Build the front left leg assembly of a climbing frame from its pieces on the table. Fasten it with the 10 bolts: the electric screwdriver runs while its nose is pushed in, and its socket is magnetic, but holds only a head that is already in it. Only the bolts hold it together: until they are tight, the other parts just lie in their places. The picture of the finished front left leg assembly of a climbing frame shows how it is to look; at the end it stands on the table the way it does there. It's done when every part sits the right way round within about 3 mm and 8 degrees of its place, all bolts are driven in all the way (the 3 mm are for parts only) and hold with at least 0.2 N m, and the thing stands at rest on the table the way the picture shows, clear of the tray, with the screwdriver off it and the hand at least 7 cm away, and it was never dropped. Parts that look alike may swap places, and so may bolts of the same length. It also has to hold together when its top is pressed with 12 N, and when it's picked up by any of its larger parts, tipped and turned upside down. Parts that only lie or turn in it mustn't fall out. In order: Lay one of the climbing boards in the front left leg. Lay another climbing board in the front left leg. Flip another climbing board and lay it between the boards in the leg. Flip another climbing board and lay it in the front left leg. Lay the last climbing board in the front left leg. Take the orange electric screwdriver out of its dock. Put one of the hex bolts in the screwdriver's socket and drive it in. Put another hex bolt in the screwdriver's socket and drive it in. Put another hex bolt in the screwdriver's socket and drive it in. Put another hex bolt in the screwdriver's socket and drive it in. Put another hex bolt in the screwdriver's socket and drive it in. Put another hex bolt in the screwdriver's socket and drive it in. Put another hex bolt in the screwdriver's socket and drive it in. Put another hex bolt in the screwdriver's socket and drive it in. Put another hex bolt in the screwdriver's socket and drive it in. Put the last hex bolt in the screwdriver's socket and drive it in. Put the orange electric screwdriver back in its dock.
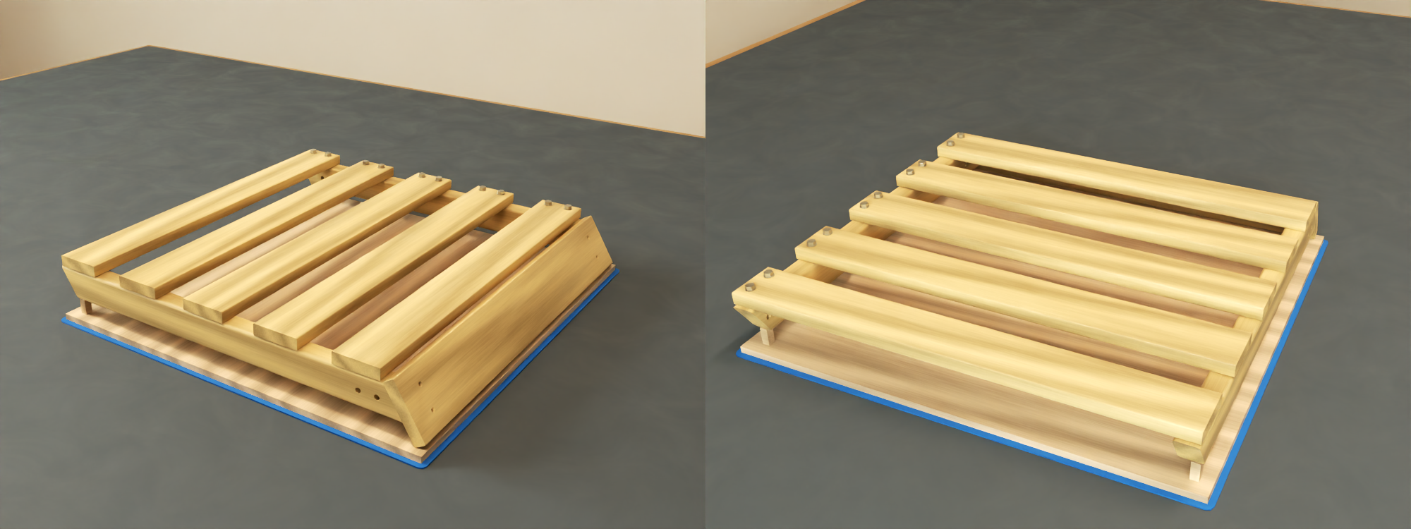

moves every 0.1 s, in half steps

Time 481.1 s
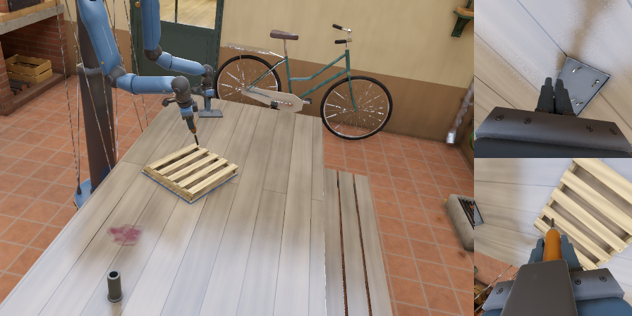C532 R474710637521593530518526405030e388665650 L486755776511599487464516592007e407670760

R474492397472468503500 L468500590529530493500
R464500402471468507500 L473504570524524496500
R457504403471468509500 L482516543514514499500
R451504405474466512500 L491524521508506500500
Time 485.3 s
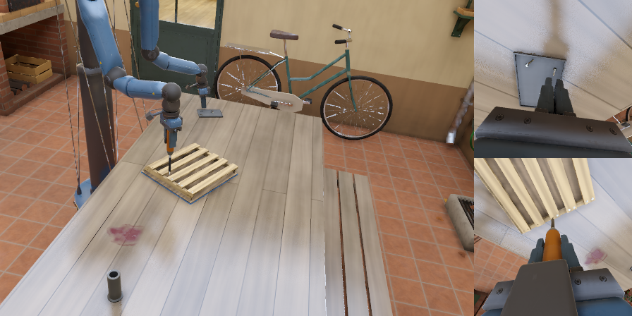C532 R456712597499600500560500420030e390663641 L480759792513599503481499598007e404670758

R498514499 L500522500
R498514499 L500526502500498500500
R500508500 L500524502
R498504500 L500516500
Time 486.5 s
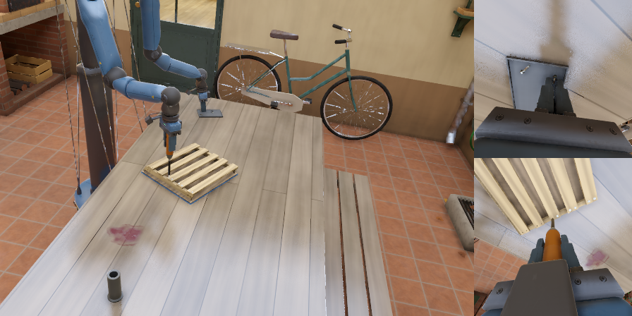C532 R455717596499600500560500420030e390663642 L480765792512599503480499598007e407670760

R500502500
hold
hold
hold
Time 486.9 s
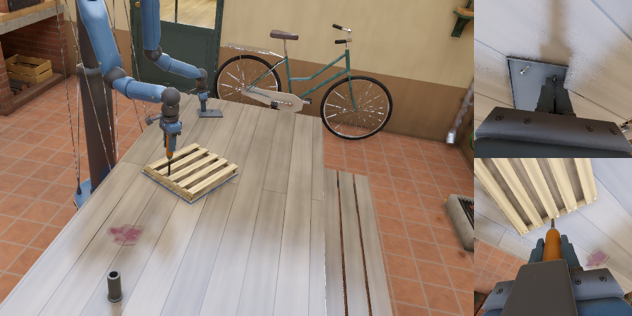C532 R455717596499600500560500420030e390663642 L480765792512599503480499598007e407670760

hold
hold
hold
hold
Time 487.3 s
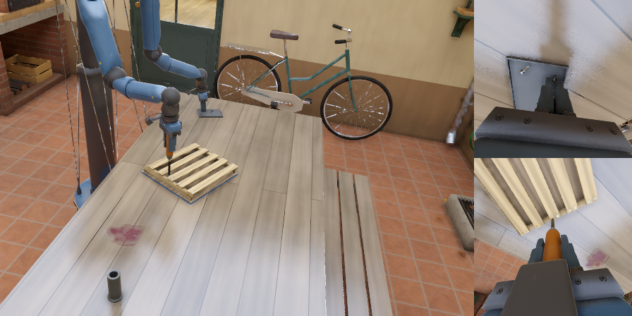C532 R455717596499600500560500420030e390663642 L480765792512599503480499598007e407670760

hold
hold
hold
L500502500500500500493
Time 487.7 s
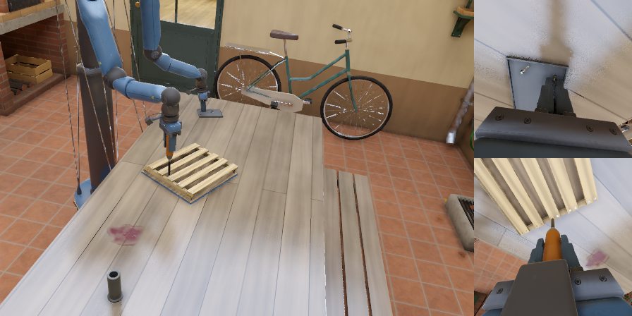C532 R455717596499600500560500420030e390663642 L480765792512599503480499598007e407670760

R500502500
R500504500
R500504500
hold
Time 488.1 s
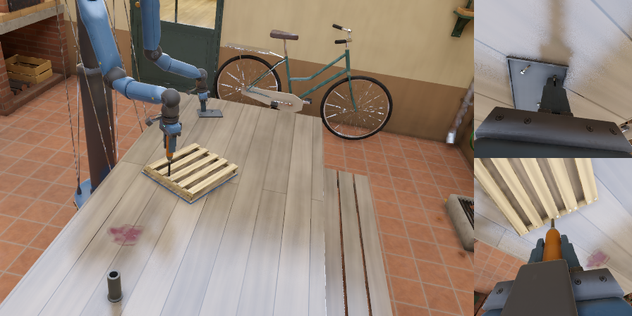C532 R455718596499600500560500420030e390663642 L480765792512599503480499598002e407670760

hold
R499498502
R500500502
hold
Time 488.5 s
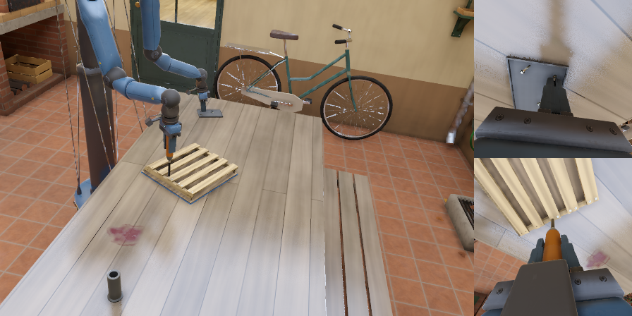C532 R455719596499600500560500420030e390663642 L480765792512599503480499598002e407670760

R500500500
R500502500
R500504500
R500506502
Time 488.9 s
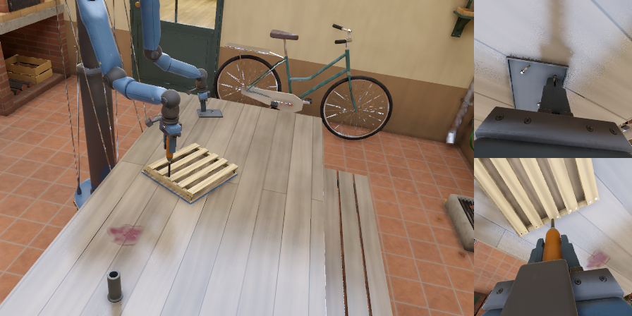C532 R455719596499600500560500420030e390663642 L480765792512599503480499598002e407670760

R498510500
R498510500
R500510500 L500502500
R500510500
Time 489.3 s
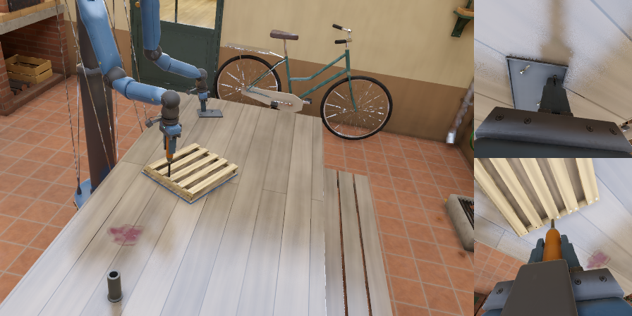C532 R455720596499600500560500420030e390663642 L480765792512599503480499598002e407670760

hold
hold
hold
hold
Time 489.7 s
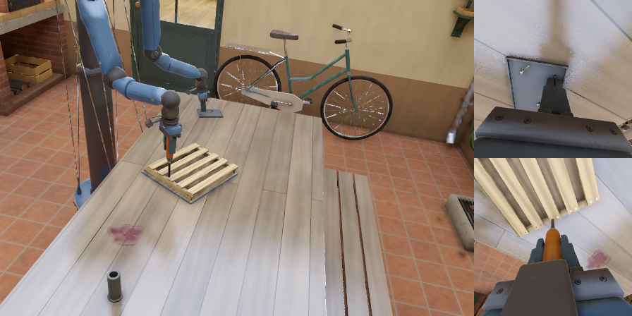C532 R455720596499600500560500420030e390663641 L480765792512599503480499598002e407670760

hold
hold
hold
hold
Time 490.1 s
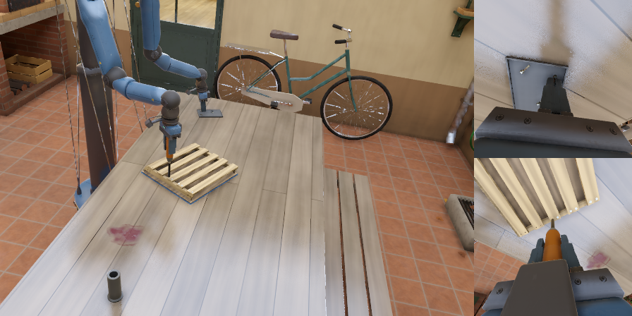C532 R455720596499600500560500420030e390663641 L480765792512599503480499598002e407670760

hold
hold
hold
R498508500 L500494500
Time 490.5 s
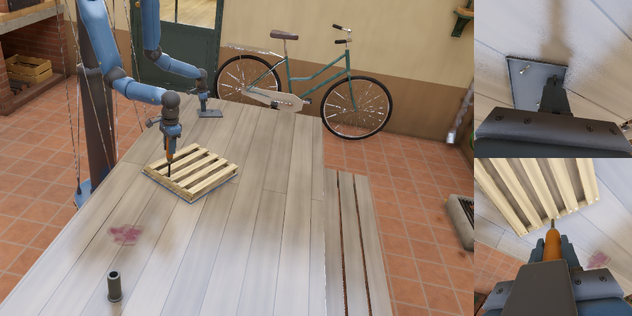C532 R455720596499600500560500420030e390663641 L480765792512599503480499598002e407670760

L500476500
R500510502 L503458495498498499500
L509452486496496499500
R498510500 L514462466492490502500
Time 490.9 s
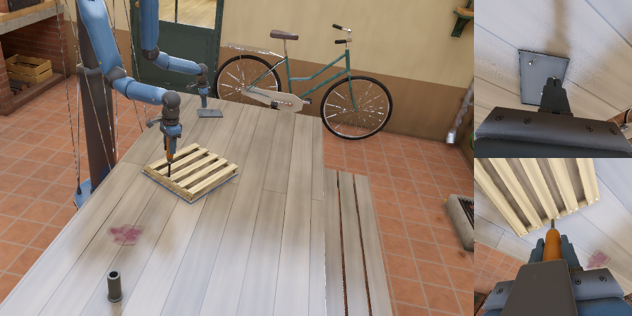C532 R455721596499600499560500420030e390663642 L481758791513599502479501598002e404670759

R498512500 L523484439482480504500
L531500415474474504500
L532506402471470507500
L528506395472468511500
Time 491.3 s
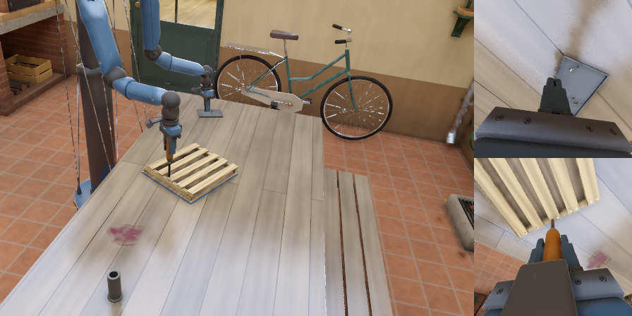C532 R455721596499600499560500420030e390663642 L487757772510599486458517589002e407670760

L521504390473470515500
L513500390474470519500
L507498389475470523500
L500496389475470524500
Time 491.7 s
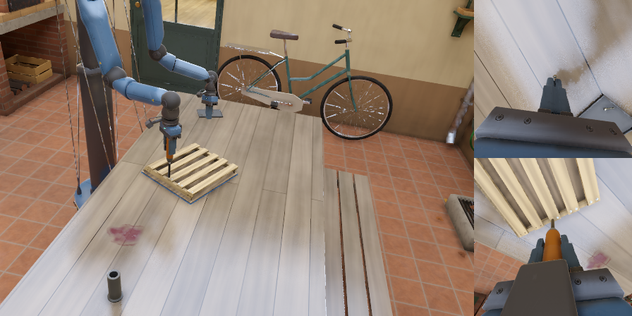C532 R455721596499600500560500420030e390663642 L490757748500595469436524573002e414670760

L492496389478470528500
L488494390480472529500
L482490391483474533500
L477486396486474534500
